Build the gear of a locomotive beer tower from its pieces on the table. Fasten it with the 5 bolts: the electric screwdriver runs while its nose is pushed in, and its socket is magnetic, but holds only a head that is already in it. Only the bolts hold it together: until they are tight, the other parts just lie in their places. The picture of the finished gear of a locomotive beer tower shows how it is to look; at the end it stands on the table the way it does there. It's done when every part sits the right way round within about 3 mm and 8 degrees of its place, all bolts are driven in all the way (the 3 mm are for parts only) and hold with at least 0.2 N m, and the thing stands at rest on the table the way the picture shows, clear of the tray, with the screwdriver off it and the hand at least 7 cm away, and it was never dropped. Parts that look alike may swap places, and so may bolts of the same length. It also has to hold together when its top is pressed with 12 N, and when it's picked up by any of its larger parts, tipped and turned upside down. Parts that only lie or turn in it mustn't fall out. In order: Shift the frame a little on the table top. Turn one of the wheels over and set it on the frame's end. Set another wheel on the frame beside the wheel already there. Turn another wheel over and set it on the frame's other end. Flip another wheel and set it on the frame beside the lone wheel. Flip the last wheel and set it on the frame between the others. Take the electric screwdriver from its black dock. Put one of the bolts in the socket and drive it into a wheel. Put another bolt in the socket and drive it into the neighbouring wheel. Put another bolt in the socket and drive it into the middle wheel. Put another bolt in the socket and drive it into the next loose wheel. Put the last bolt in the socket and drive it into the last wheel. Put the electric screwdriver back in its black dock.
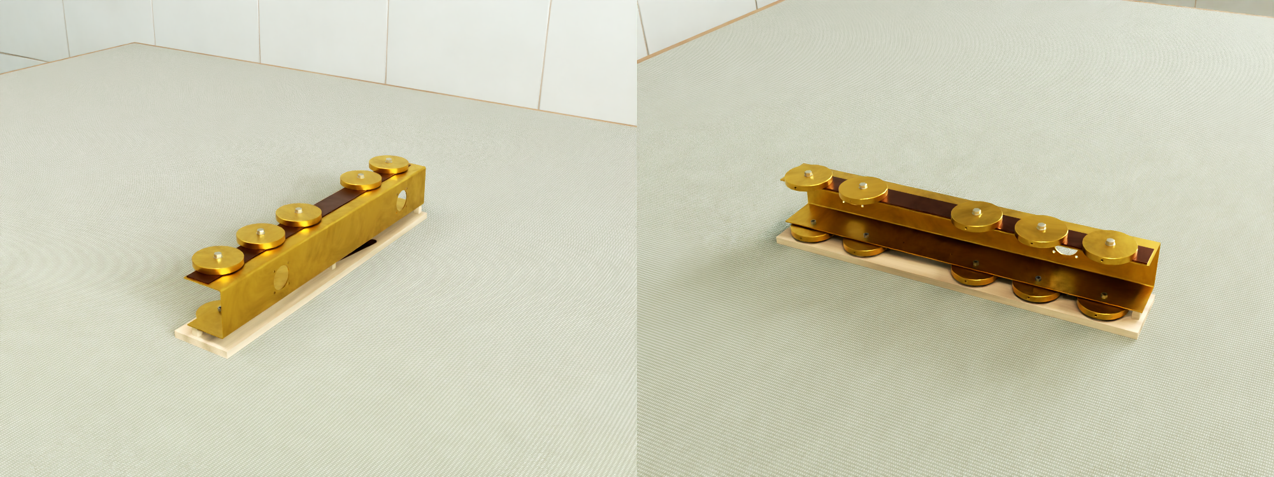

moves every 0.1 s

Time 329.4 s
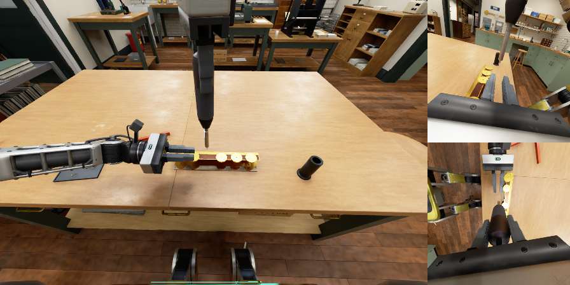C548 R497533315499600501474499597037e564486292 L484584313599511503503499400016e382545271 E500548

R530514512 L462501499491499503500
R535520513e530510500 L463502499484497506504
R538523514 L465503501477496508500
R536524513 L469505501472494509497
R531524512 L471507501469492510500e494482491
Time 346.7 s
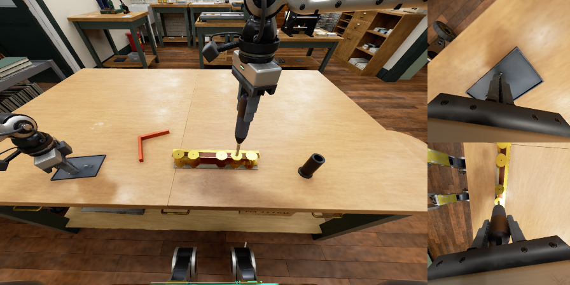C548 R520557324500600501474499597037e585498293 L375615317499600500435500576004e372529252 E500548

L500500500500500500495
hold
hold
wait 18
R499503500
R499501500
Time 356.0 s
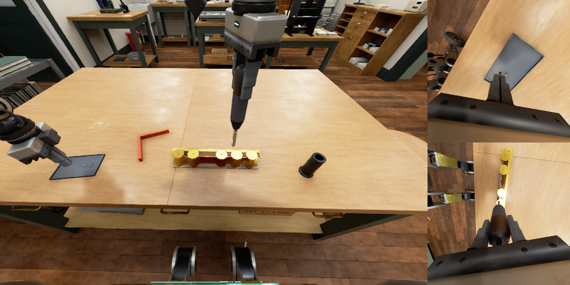C548 R514539321500600500471500596037e579491291 L382600316512599501463504593002e371529246 E500548

R465473486500502500500 L522494499506531488500
R464475486500502500500 L522495499507531488500
R467480487501502500500 L522496499508530488500
R475486490 L522495499510530488500
R483492493500501501500 L522495499512530489500
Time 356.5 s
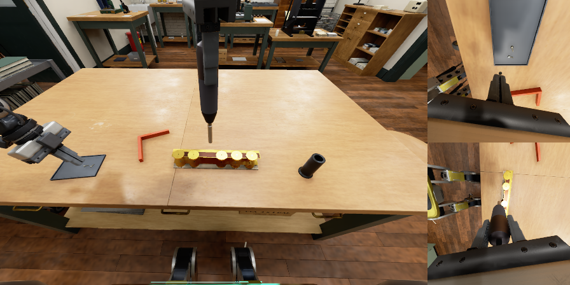C548 R496529315501600501474499596037e564484291 L393598316534594501519492598002e371530245 E500548

R491498497 L522495498513529489500
R497501499 L523494498514528488500
L522494498516528488500
L522494499517527489500
R500499500 L522494498518526489500
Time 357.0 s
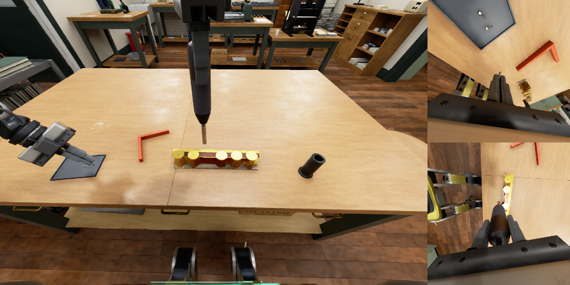C548 R494529314500600500474500597037e562484291 L405595315554584502559460570002e371531244 E500548

L522494498519526489500
L522494499520525488500
L522493500521524489500
L522493500522523489500
L521493499524522489500
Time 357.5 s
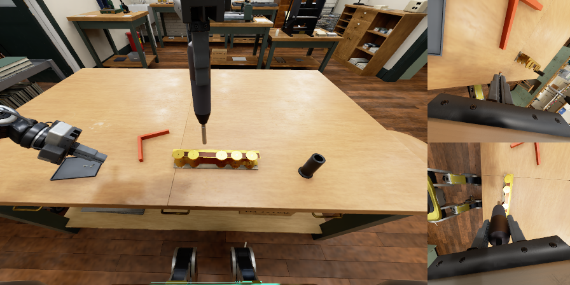C548 R494529314500600500474500597037e562484291 L417592314571570502568429519002e371531245 E500548

L520494499525521489500
L520493498525520489500
L521493499526519489500
L521493499527517489500
L521492499528516489500
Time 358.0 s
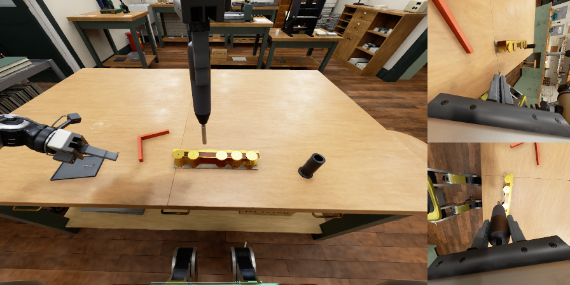C548 R494529314500600500474500597037e562484291 L428588314585552503549422460002e371532246 E500548

L521492499529515489500
L520493498529514489500
L520492498529513489500
L520492499530511489500
L520492499531509489500
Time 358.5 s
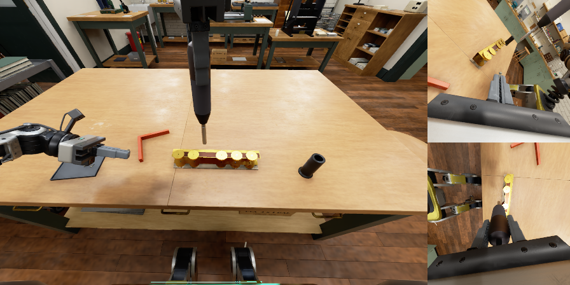C548 R494529314500600500474500597037e562484291 L439584313595531503519450416002e372535249 E500548

L520493499531508489500e502503509
L521493499530507490500
L524494500526505491500
L529496500520504493500
L535496501513502496500
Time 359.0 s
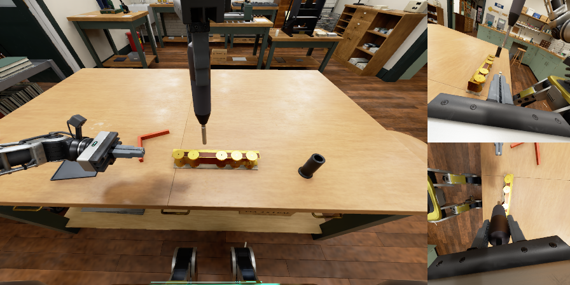C548 R494530314500600500474500597037e562484291 L452581313599512503504494400002e373538254 E500548

L540497501507501498500
L545498500
L548499500e510505523
L549500501
L547501501
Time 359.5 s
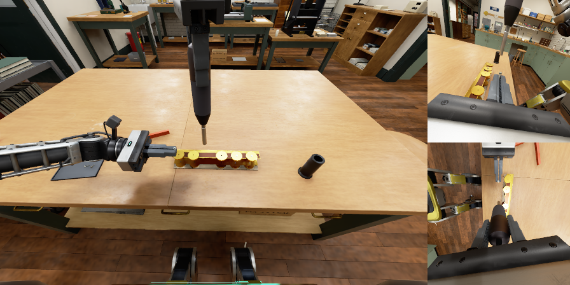C548 R494530314500600500474500597037e562484291 L476581313599510502502500400002e378542265 E500548

L543502501
L535501501
L524500501
L514500501e506501510
L506500501
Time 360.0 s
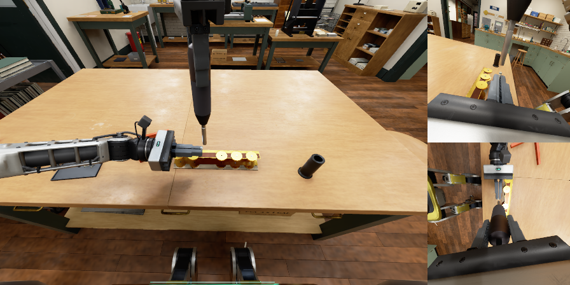C548 R494530314500600500474500597037e562484291 L493581314599510503503500400002e384546274 E500548

hold
hold
hold
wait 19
R499500499
R498501499
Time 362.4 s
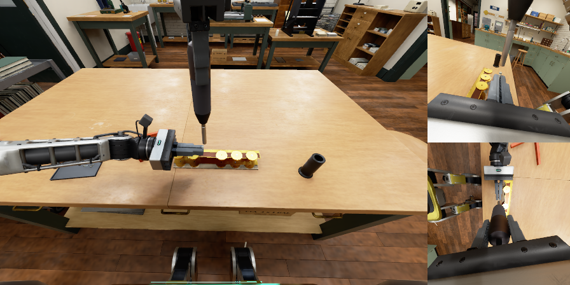C548 R494529314499600500474500597037e562484291 L493580314599510503503500400002e385545275 E500548

R497503499
R497505499
R497505500 L500499499
R498503500
R499504500
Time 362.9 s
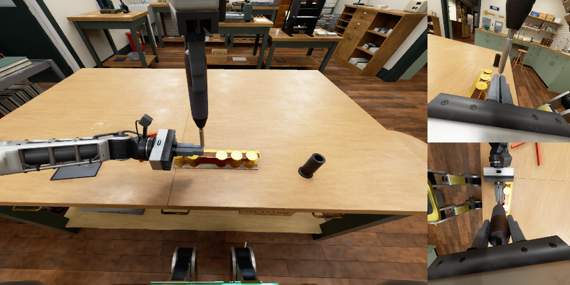C548 R492532314500600500474500597037e561485292 L493580314599510503503500400002e384545275 E500548

R500509500
R501511501
R501508500
L501495500
hold
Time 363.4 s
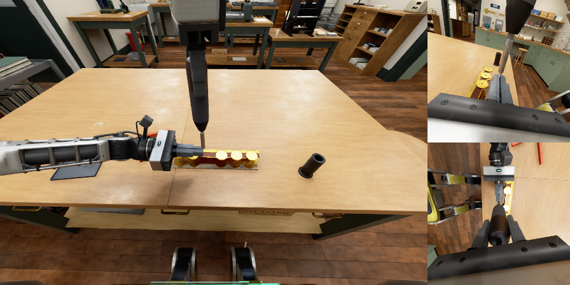C548 R493534314500600500474500597037e561486292 L493581314599512503503500400001e385545275 E500548

R500502501
R501499500
R501496500
R500496500
Re498496498
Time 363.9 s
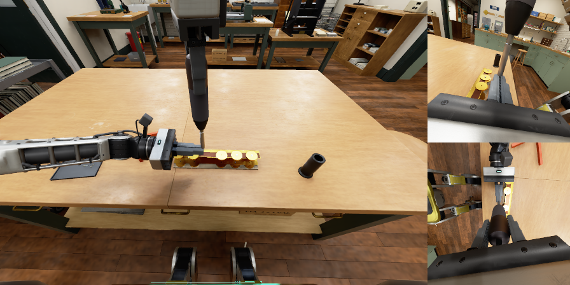C548 R493533314499600500474500597037e561486292 L493580314599511503503500400001e385545275 E500548

R500498500
R500498500
hold
hold
hold
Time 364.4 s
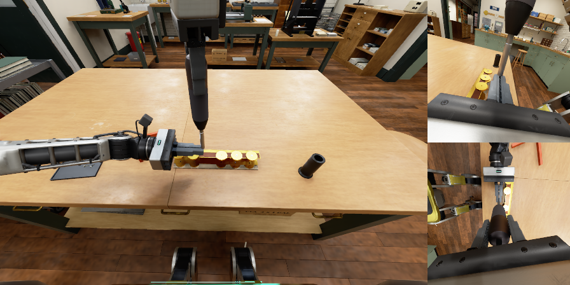C548 R493534314500600500474500597037e561485292 L493580314599510503503500400002e385545275 E500548

hold
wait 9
L500501500500500500514
hold
hold
hold
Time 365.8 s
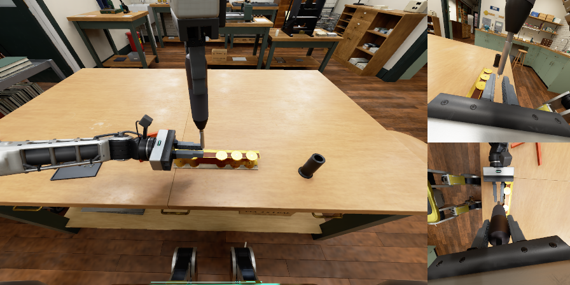C548 R493533314500600500474500597037e561485292 L493581314599510503503500400016e385545275 E500548

hold
hold
hold
hold
hold
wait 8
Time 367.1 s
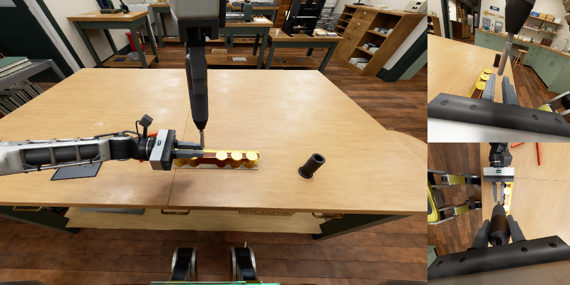C548 R493533314500600500474500597037e561485292 L493580314599510503503500400016e385545275 E500548

hold
hold
hold
hold
hold
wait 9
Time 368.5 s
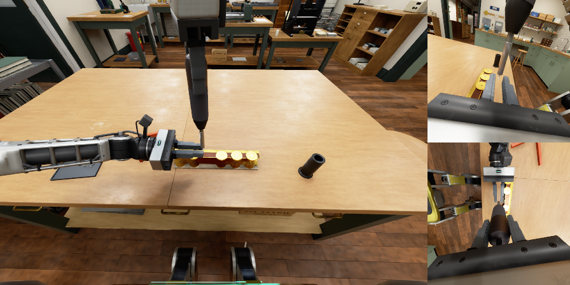C548 R493533314500600500474500597037e561485292 L493580314599510503503500400016e385545275 E500548

hold
hold
hold
hold
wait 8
R500497500
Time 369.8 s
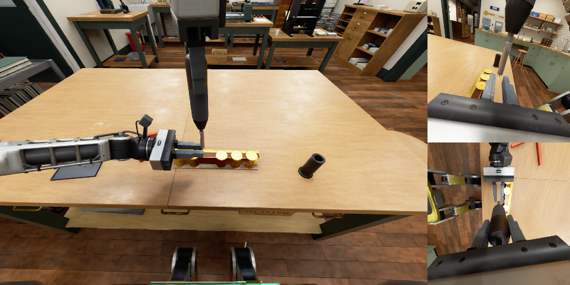C548 R493533314500600500474500597037e561485292 L493580314599510503503500400016e385545275 E500548

R500494500
R500491500 L497500499
R502488501 L492500499
R506491504 L483501499
R511500508 L473500499
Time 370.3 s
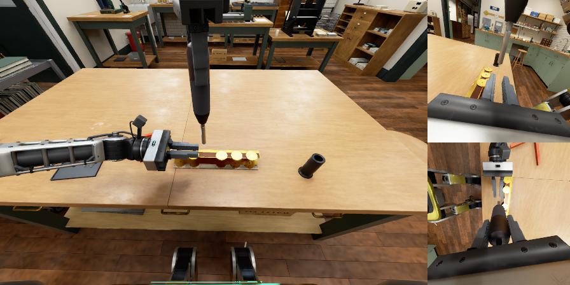C548 R494530315499600500474500597037e561484291 L488581314599510503503500400016e383544272 E500548

R518513513 L463501499501500503504
R524524517 L456504500501500507500
R525530518 L453507501502501512500
R523532515 L451510503503502518500
R517528510 L450512505504502522500e491479481
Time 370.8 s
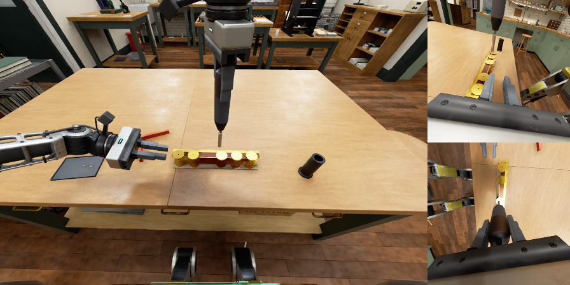C548 R506545323499600500474500597037e572491294 L463584314595531503501504400020e375537260 E500548

R511523506 L449513506504502525500
R505517503 L448513506504503526504
R501511502 L447513507504503526500
R499504501 L447511508503503526500
L447510507503504526500
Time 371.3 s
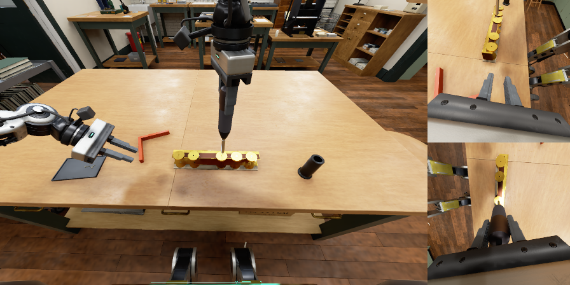C548 R508553325500600500474500597037e574496296 L436592318571570502493510401024e373531253 E500548

L447510506503505526500
R500498499 L447510506503505526500
L448510505502505526500
L447510505501505526504e501493504
Re498499497 L447509506501505526503
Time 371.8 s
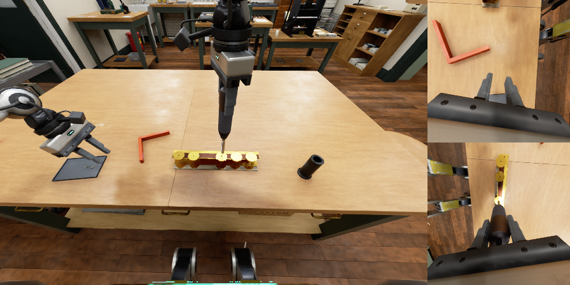C548 R508553325500600500474500597037e574496296 L407598320532595500480507402028e372530252 E500548

L448509506501506525500e502495506
Re499501498 L454511505500505522500
L464514505500504518500e503494509
Re499503500 L476522503500503512500
L488522504501502506500
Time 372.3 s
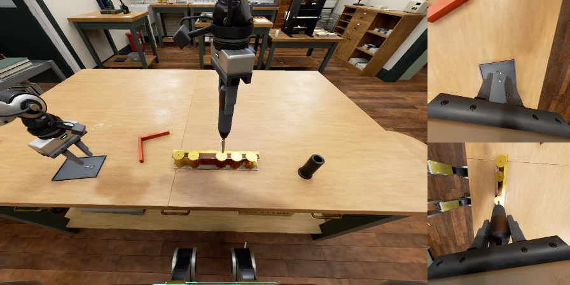C548 R508552325500600500474500597037e574494295 L388605323501600499472500404027e373527255 E500548

L496522500
L500513501
L501508499
hold
hold
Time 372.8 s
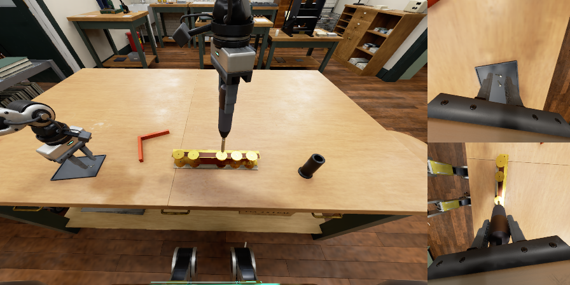C548 R508552325500600500474500597037e574495295 L387610323500600500471500404027e374529257 E500548

hold
hold
hold
hold
hold
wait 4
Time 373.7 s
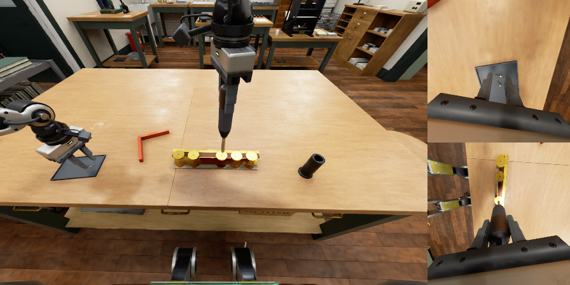C548 R508552325500600500474500597037e574495295 L388610323500600500471500404027e374529257 E500548

hold
hold
hold
hold
hold
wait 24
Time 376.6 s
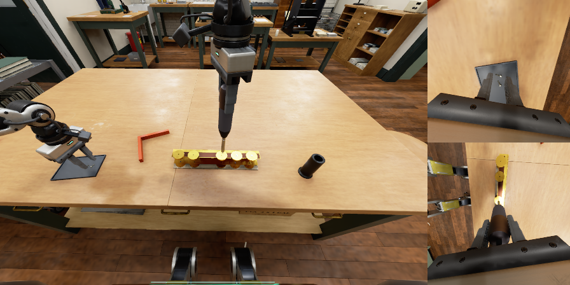C548 R508552325500600500474500597037e574495295 L388610323500600500471500404027e374529257 E500548

hold
hold
hold
hold
hold
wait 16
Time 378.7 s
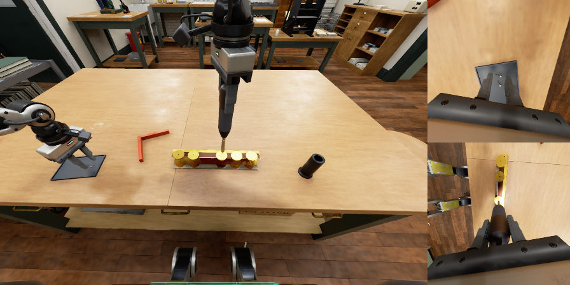C548 R508552325500600500474500597037e574495295 L388610323500600500471500404027e374529257 E500548

hold
hold
hold
hold
hold
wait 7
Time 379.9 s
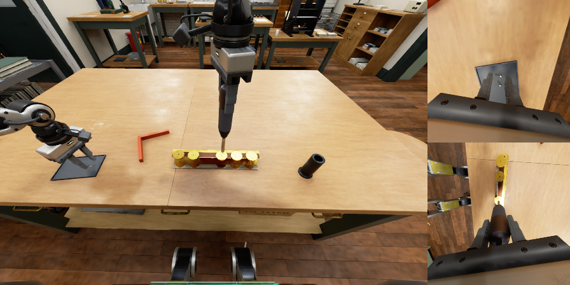C548 R508552325500600500474500597037e574495295 L388610323500600500471500404027e374529257 E500548

hold
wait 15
R500499500
R499501500
R498502499
R498502499
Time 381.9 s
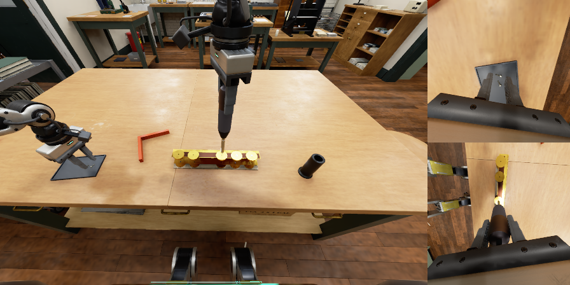C548 R507553325500600500474500597037e574495296 L388610323500600500471500404027e374529257 E500548

R498502499
hold
R500500500
R500500500
hold
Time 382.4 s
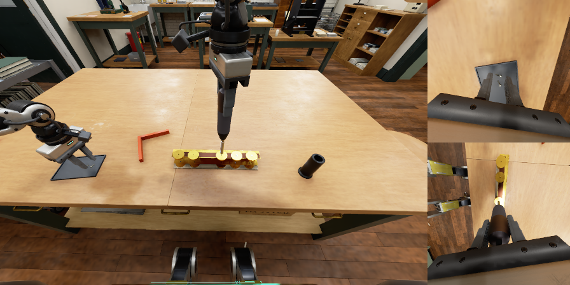C548 R507554324500600500474500597037e573495296 L388610323500600500471500404027e374529257 E500548

R500499499
hold
hold
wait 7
R500499500
R501500501
